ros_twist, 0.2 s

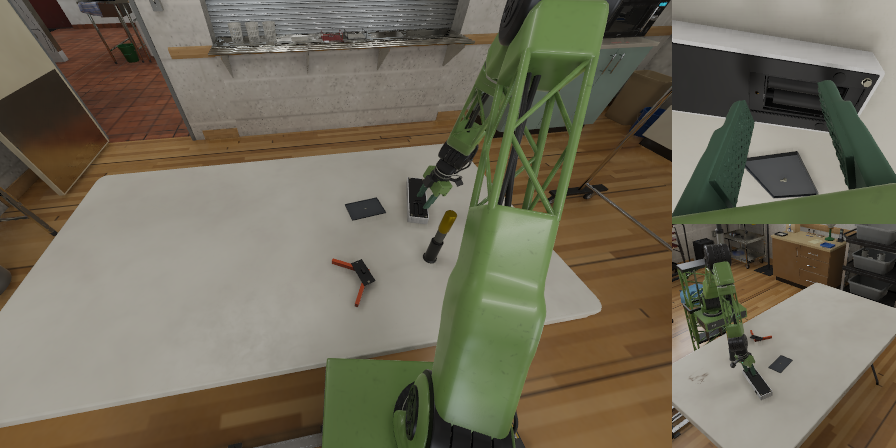R 776 -124 56, 7 20 -98, -96 -25 -12, 52. Base. Head 2 48. Camera 19 197 747, 67 2 -74, 3 -100 0

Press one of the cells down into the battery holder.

twist: {linear: {x: -0.018, y: -0.019, z: -0.005}, angular: {x: 0.12, y: -0.24, z: 1.05}}
gripper: {position: 0.047}
cmd_vel: {linear: {x: 0.000, y: 0.000}, angular: {z: 0.00}}
head: {pan: 0.00, tilt: 0.00}
